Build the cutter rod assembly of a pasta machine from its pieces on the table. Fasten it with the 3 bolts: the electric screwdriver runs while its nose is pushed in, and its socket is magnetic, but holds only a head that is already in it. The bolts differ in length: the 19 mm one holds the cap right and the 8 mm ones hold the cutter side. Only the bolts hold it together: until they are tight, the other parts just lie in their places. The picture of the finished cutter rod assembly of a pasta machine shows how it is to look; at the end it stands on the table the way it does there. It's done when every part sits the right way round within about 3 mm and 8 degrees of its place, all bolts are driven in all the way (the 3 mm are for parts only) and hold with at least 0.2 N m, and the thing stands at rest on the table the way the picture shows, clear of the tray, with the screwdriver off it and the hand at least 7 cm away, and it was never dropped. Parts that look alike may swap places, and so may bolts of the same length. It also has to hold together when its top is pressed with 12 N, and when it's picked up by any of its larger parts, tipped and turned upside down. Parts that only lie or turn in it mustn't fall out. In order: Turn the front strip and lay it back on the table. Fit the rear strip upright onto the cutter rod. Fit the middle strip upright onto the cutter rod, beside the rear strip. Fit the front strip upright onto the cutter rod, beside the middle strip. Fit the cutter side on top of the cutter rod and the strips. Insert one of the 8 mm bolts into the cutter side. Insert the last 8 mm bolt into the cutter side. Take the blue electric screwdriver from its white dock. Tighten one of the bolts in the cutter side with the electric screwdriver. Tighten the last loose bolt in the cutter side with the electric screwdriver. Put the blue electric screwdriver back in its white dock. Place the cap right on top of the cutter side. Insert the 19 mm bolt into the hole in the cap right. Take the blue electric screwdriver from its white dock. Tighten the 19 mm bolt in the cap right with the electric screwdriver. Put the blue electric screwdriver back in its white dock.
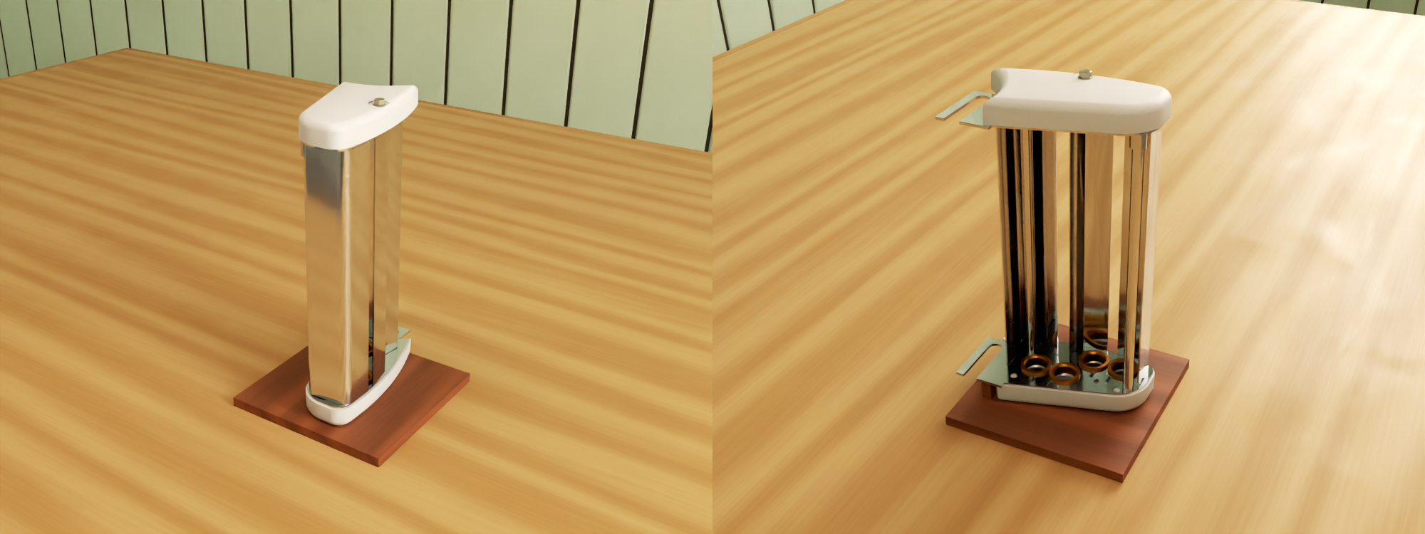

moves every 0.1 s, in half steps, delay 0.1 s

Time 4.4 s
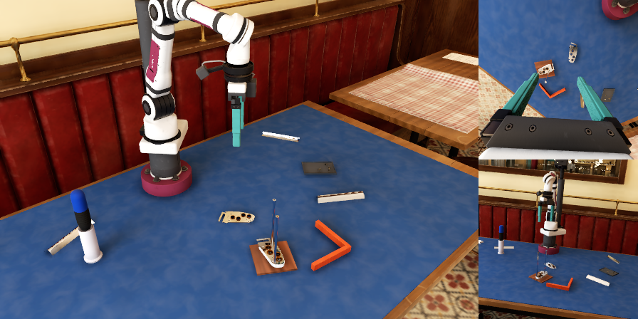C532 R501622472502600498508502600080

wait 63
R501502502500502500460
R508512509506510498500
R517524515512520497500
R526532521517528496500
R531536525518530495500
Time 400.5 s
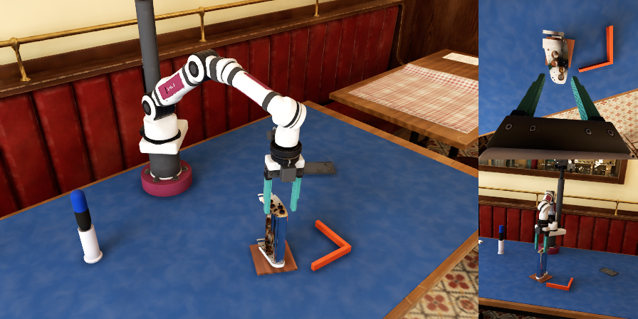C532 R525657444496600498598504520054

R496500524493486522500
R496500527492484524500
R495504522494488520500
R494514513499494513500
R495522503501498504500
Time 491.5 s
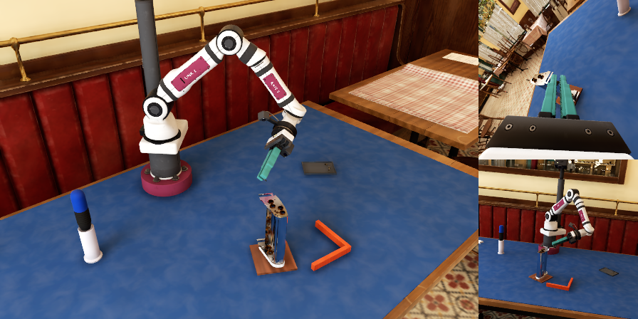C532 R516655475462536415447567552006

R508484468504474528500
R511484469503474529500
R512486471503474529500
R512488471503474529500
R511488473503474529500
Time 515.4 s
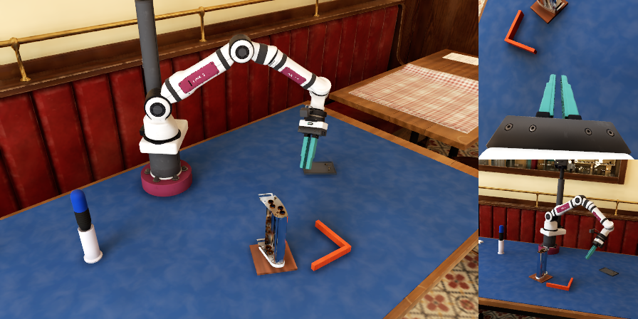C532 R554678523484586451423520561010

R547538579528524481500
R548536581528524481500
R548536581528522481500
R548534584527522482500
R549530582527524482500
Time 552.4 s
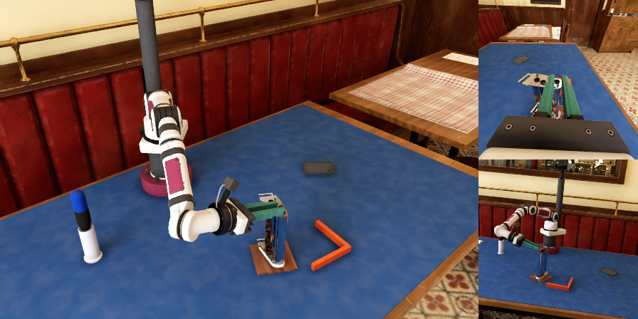C532 R524654444578529556557505418014

hold
hold
hold
hold
hold
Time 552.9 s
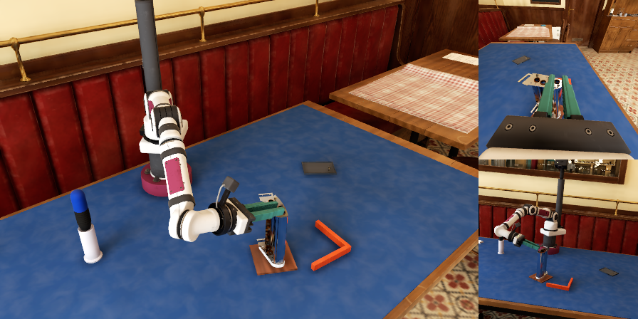C532 R524654444578529556557505418014

hold
hold
hold
hold
hold
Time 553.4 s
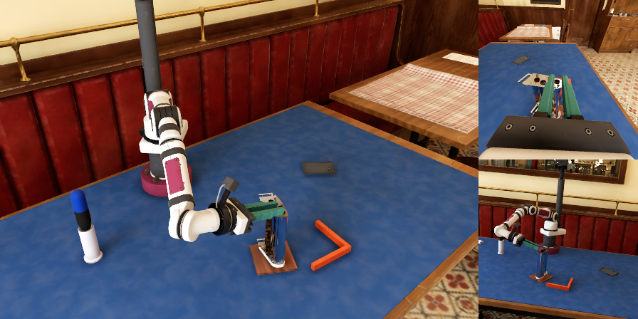C532 R524654444578529556557505418014

hold
hold
hold
hold
hold
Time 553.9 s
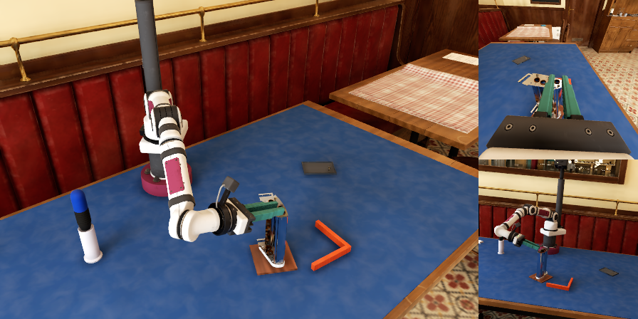C532 R524654444578529556557505418014

hold
hold
hold
hold
hold
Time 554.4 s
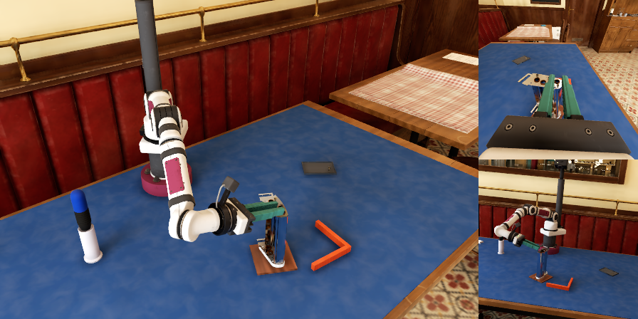C532 R524654444578529556557505418014

hold
hold
hold
hold
hold
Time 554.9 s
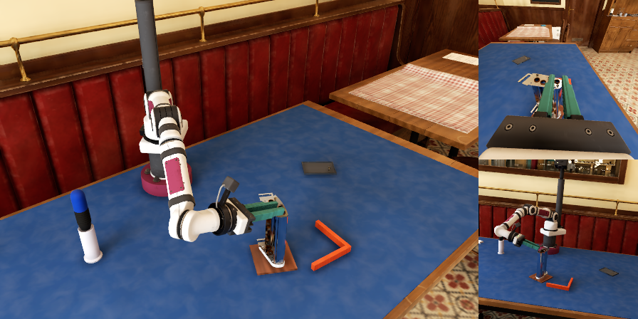C532 R524654444578529556557505418014

hold
hold
hold
hold
hold
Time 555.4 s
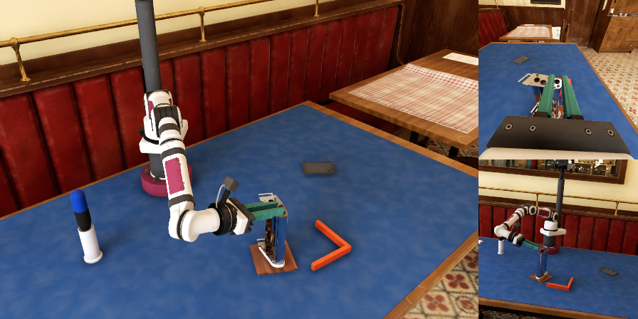C532 R524654444578529556557505418014

hold
R496492498
R488474493
R466470481500504500540
R437480470498508501540
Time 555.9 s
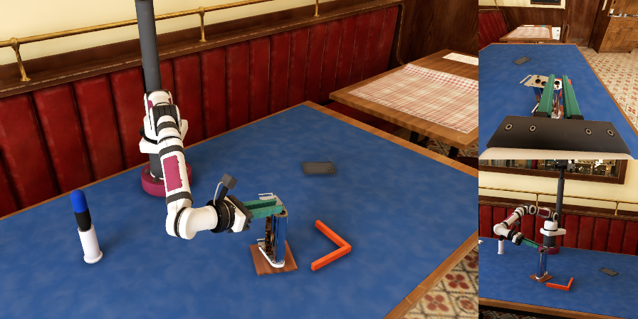C532 R523651443578529556557506418014

R410494466497512502540
R398502472497514502533
R392506478498514504500
R390508481498514504500
R387510485498512504500
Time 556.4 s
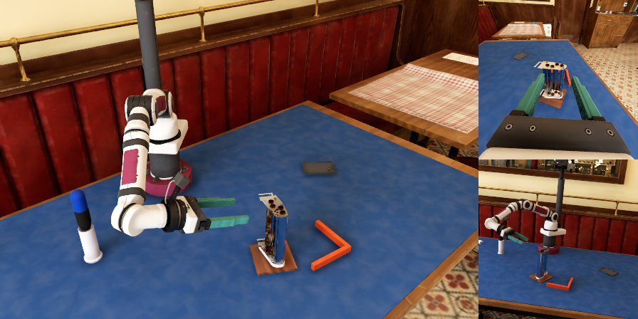C532 R501650436583531546548504412056

R388510490499512506500
R389510494499514506500
R388512497499514506500
R388512497501514504500
R387512493501514504500
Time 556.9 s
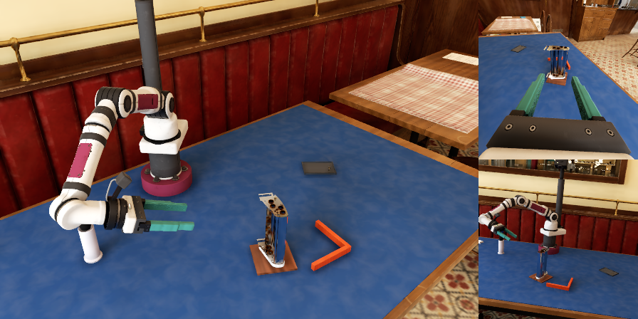C532 R470653433588535533534505406056

R389512487499516506500
R388514483497518507500
R390514481496520508500
R394512481494522506500
R393512482493522507500
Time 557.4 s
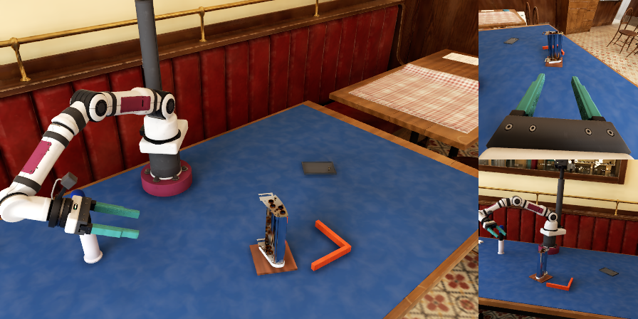C532 R441656430590539518518504402056

R389512484493524507500
R386512491493524507500
R387510500493524507500
R389510513496524508500
R391510526496524508500
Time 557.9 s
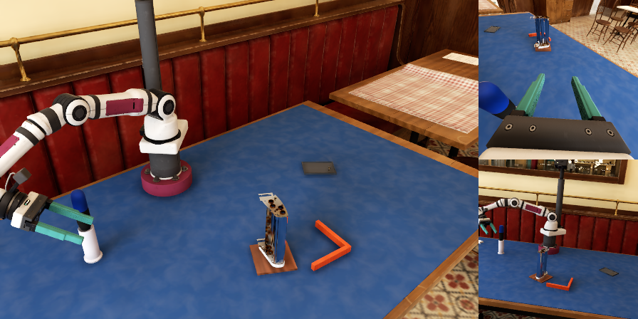C532 R413658428589545496497498400056

R396510542496522505500
R406508557498520504500
R424508574501518502500
R446512588503514498500
R474512591504508495500
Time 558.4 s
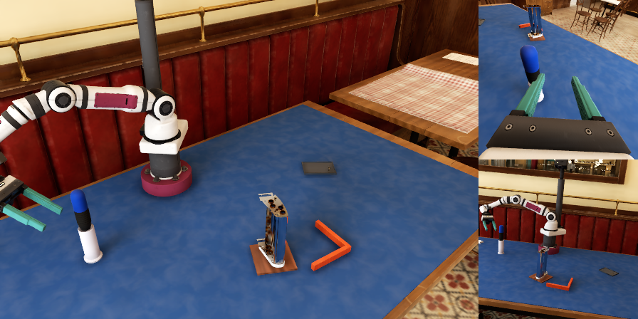C532 R389660442586547479478496403056

R500510584506504494500
R520510559506500494500
R529512526
R527512504502498499500
hold
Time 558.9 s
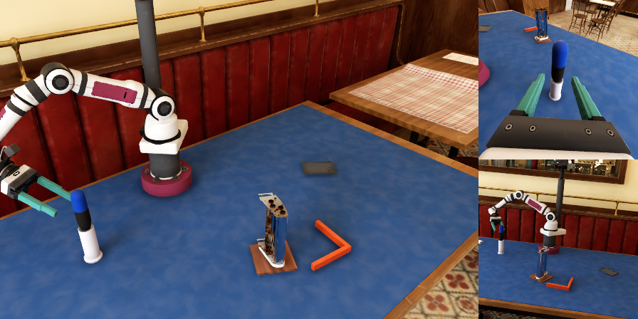C532 R391663456587543477474500403056

R504502499
hold
hold
hold
hold
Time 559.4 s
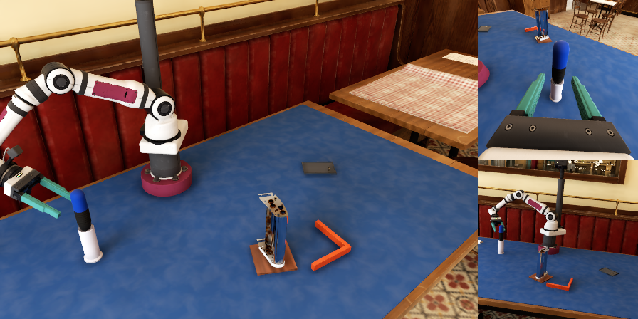C532 R393664456587544478475500403056

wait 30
R512504497
R528512491501500502500
R538516489
R538516489501500502500
R532514491
R522512493
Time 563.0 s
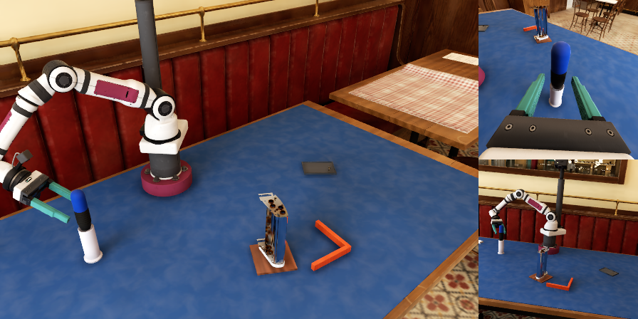C532 R399666454587544478475501403056

R518508495
R517508496
R517508496
R517508496
R512506497
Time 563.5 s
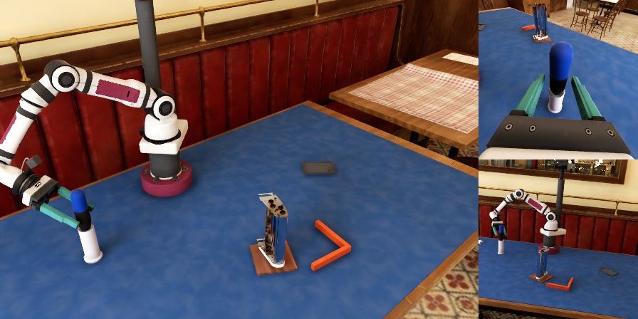C532 R404669453587545478475501403056

hold
R502500499
hold
R500500500
R500500500501500502460
R500500500501500502460
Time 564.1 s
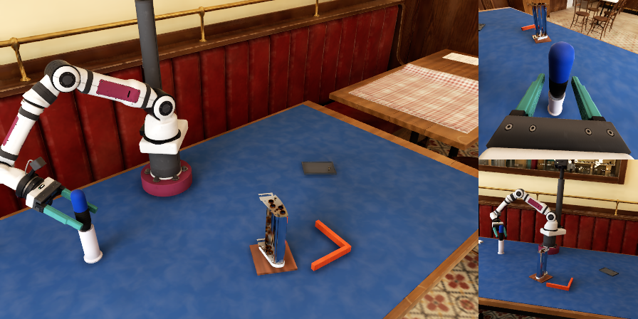C532 R406670452587545478475501403056

R500500500500500500460
R498500501500500500460
hold
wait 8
R500490500
R500476500
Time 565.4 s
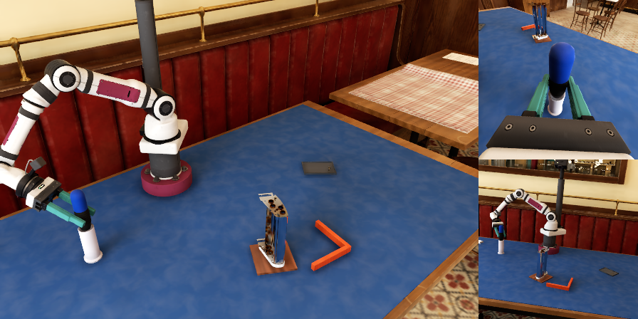C532 R406670452587545478475501403035

R500448500
R498424501
R497412499
R500410500
R502410499
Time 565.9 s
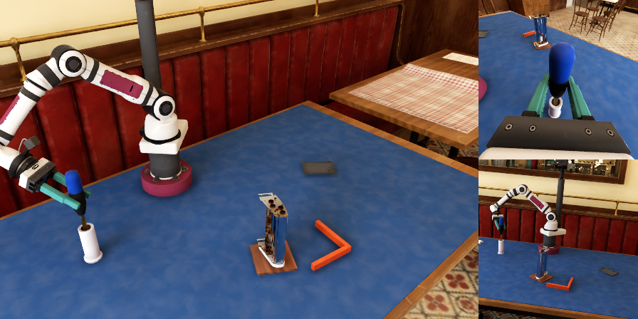C532 R406654452586546478475501403035

R502412499
R500442500
R500476500
hold
R500500500499500498500
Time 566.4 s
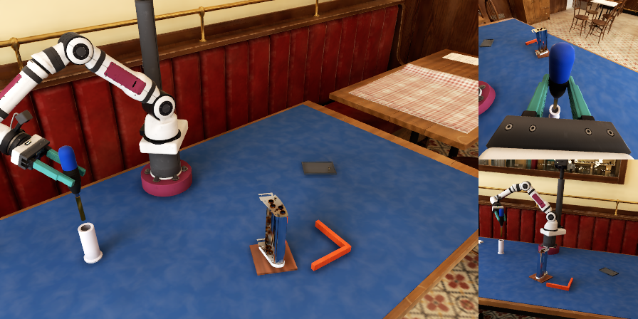C532 R406639452586546478475501403035

hold
hold
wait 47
R504496499500498500500
R515488497500496500500
R536480493500494500500
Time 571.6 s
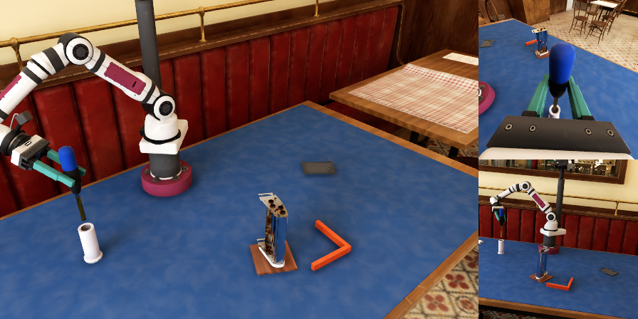C532 R406639452587545478475501403035

R566480488502490499500
R590482484502486499500
R602482484502484499500
R605480486501484497500
R608478489501486497500
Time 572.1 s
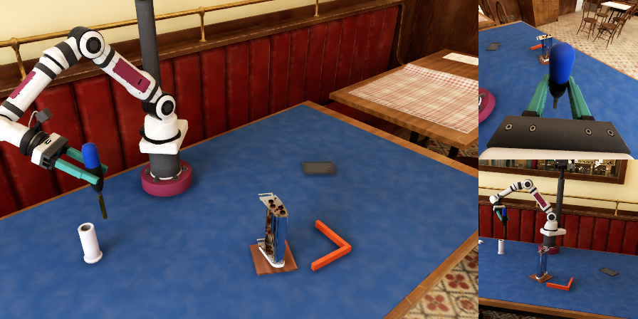C532 R424635449588546487485502401035

R609478491499486498500
R607476495500486500500
R606474497500488500500
R606472497499488498500
R607474495499488498500
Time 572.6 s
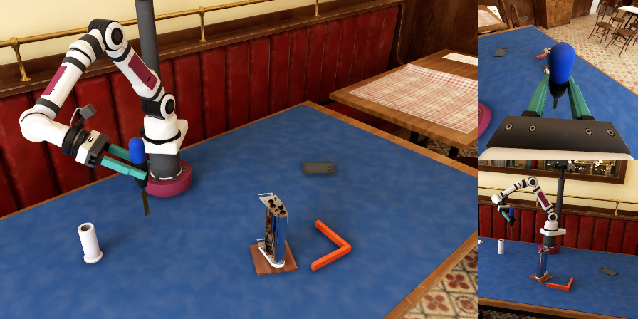C532 R452630447589546498497502400035

R607478492499488498500
R607482492499490498500
R606484490500490500500
R606484490500490500500
R607482492502490499500
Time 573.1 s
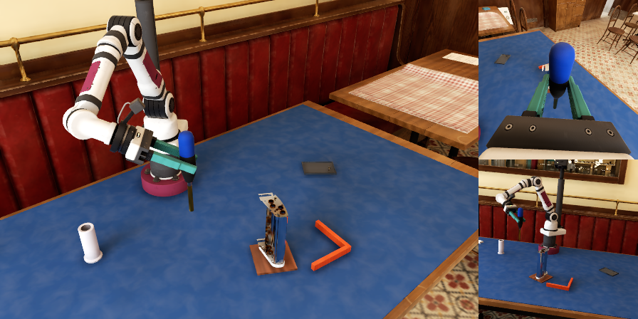C532 R479625445588546508508502400035

R608480494501490497500
R611480494499490498500
R610482497499490498500
R610482500499490498500
R602484502498492497500
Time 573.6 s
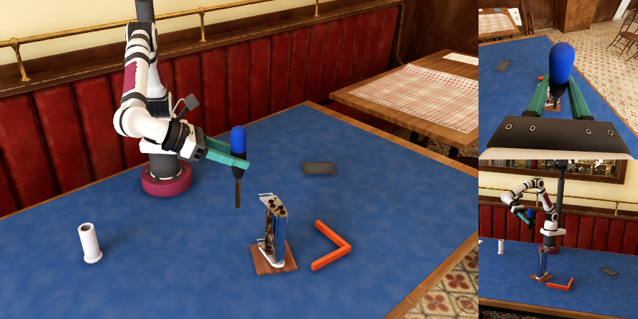C532 R507621443587546517518502402035

R591486505498494497500
R573492505498496497500
R544504505
R521512503499500498500
hold
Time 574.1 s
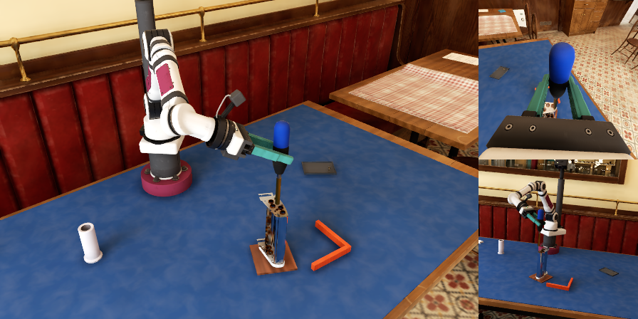C532 R528619444586546522524500403035

hold
hold
hold
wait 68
R500504500
R497512499
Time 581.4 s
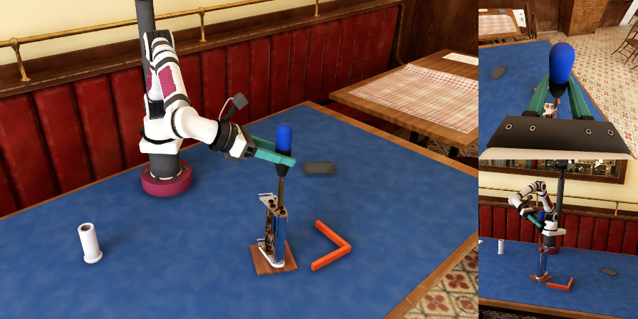C532 R529620444587545521524500403035

R496518501
R496518501
R497516499
R497514499
R500510500
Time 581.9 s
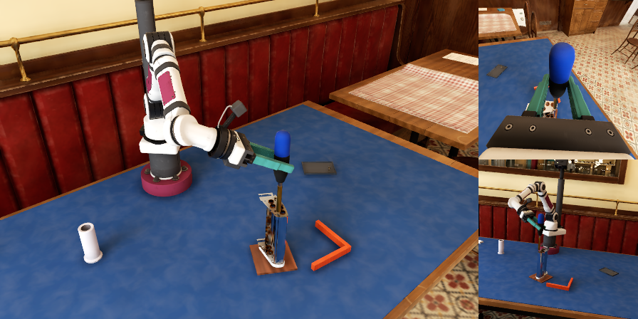C532 R528625444587545521524500403035

hold
R500500500
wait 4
R500500500
hold
hold
R500500500
R501502502
hold
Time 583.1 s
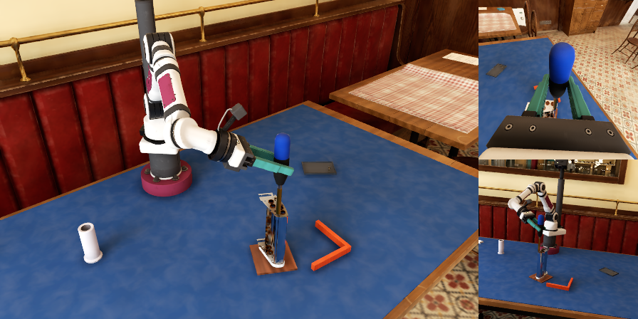C532 R528626444587545521524500403035

R500500500
R500500500
hold
hold
hold
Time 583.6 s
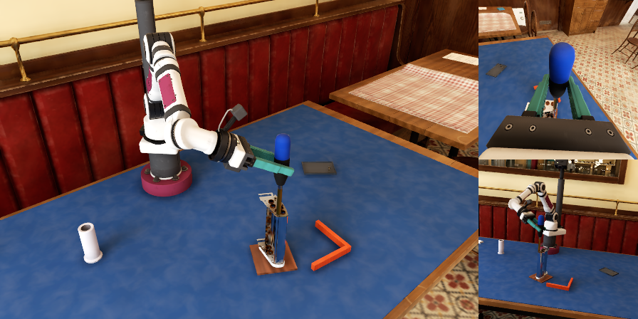C532 R528626444587545521524500403035

hold
R500502500
hold
hold
hold
hold
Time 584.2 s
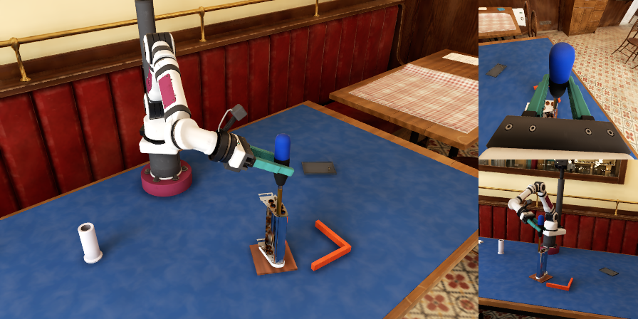C532 R528626444587545521524500403035

hold
hold
hold
R500500500
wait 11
R500498500
R500494500
R500492500
hold
R499496498
hold
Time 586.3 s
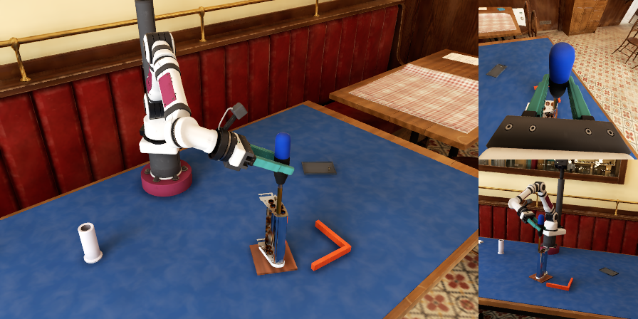C532 R528625444586545521524500403035

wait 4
R500500500
hold
R500500500
R500500500
R500502500
hold
hold
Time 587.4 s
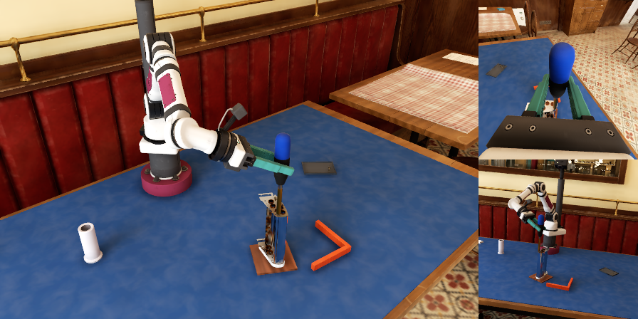C532 R528626444587545521524500403035

R500500500
hold
R500502500
hold
hold
R498502501
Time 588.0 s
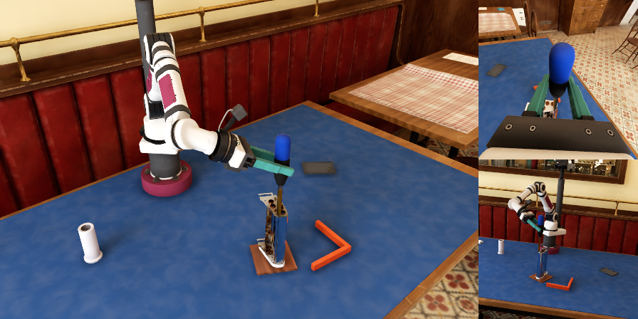C532 R528626444587545521524500403035

hold
hold
hold
hold
hold
hold
R500502500
hold
hold
hold
R500500500
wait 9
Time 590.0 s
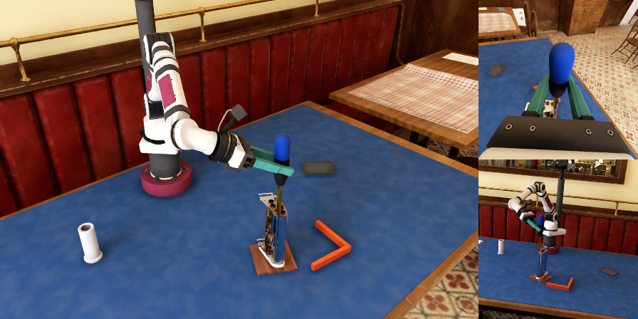C532 R528626444587545521524500403035

R500498500
R500494500
R500492500
hold
R501498502
hold
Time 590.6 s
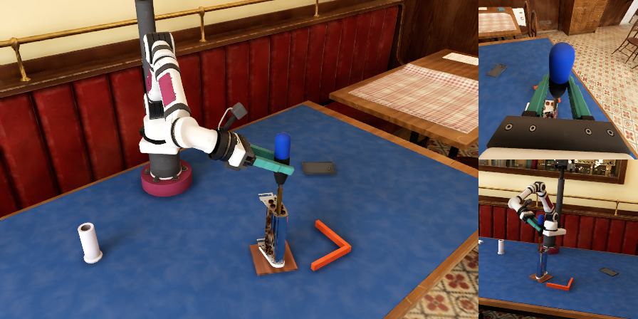C532 R528625444586545521524500403035

R500498500
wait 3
R500500500
hold
hold
R500500500
R500502500
hold
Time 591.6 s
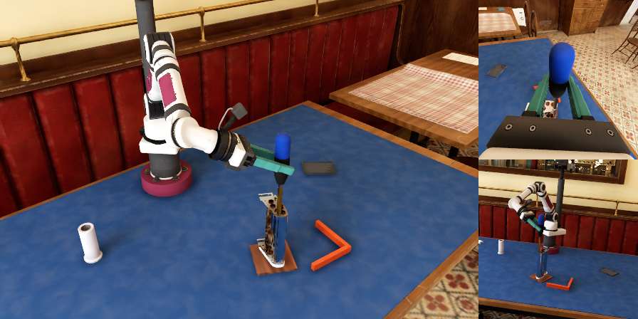C532 R528626444587545521524500403035

R500502500
hold
hold
hold
R500500500
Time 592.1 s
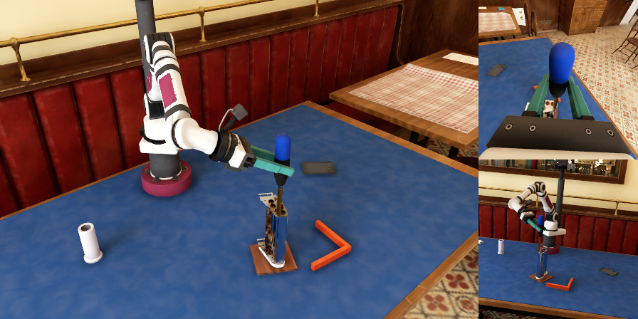C532 R528626444586546521524500403035

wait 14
R500502500
hold
hold
hold
hold
hold
hold
hold
hold
R500504500
hold
R497502499
R497502499
hold
